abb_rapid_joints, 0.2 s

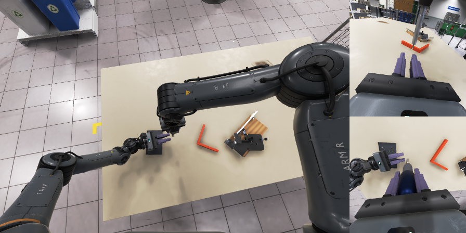R joints 99 5 -116 101 -63 4 -10, 403 9 245, 1 0 -100, 25 -97 0, 35. L joints 39 30 -116 64 42 37 -119, 404 38 63, 26 -96 -11, -97 -26 1, 17. Torso joints 533. Base. Head 0 69. Camera 216 0 880, 36 0 -93, 0 -100 0
T_ROB_R: MoveAbsJ [99.3,4.7,-116.3,101.0,-63.5,4.2,-9.5], vmax, fine, tool0;
T_ROB_R: g_MoveTo 35.2;
T_ROB_L: MoveAbsJ [39.3,30.4,-115.9,63.7,41.9,36.8,-118.6], vmax, fine, tool0;
T_ROB_L: g_MoveTo 16.8;
Set_torso [532.6];
Set_base [0.0,0.0,0.0];
Set_head [0.0,68.8];

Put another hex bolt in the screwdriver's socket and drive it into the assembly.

T_ROB_R: MoveAbsJ [99.5,9.1,-117.0,103.9,-63.4,2.9,-9.0], vmax, fine, tool0;
T_ROB_R: g_MoveTo 0.0;
T_ROB_L: MoveAbsJ [43.7,36.4,-118.1,73.5,36.8,32.3,-114.4], vmax, fine, tool0;
Set_head [0.1,68.8];
